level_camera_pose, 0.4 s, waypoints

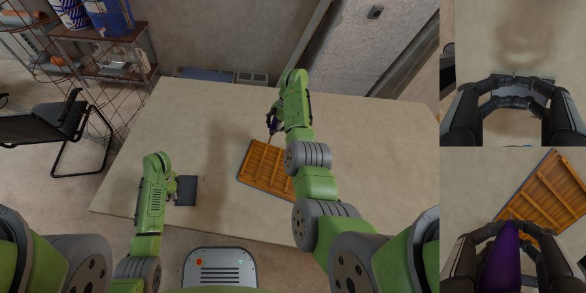R 255 655 541, -2 100 -1, 31 0 -95, 9, tips 19 -19 145, 18 6 145, -18 7 145, -18 -20 145. L -202 785 286, 3 100 0, -7 0 100, 0, tips 19 8 130, 18 -6 130, -18 -6 130, -18 6 130. Base. Head 0 56. Camera 1592, 0 83 56, 100 0 0
R564664385498600499531500405009t500500500i500500500m500500500r500500500 L450696321503600500493500600000t500500500i500500500m500500500r500500500 B500500500 E500500

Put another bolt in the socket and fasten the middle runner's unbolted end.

R564663385498600499531500405000t499517492i508473482m509478487r509526488 L449696321503600499554500584001t500497499i500504498m500504498r500496497
